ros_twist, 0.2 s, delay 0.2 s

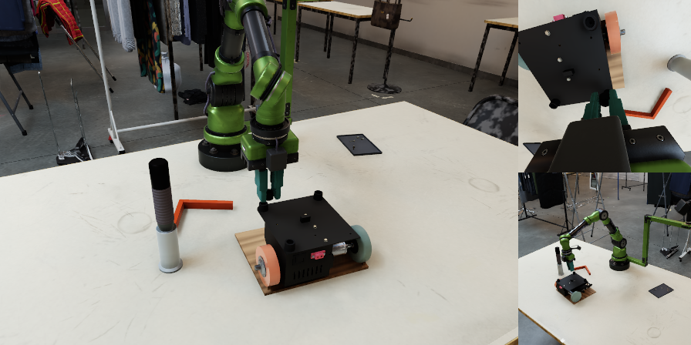R 429 -97 147, -7 5 -100, -16 -99 -4, 18. Camera 1000 -427 557, -77 42 -49, 47 88 2

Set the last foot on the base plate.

twist: {linear: {x: 0.167, y: 0.147, z: -0.009}, angular: {x: -0.07, y: -0.08, z: 0.23}}
gripper: {position: 0.000}
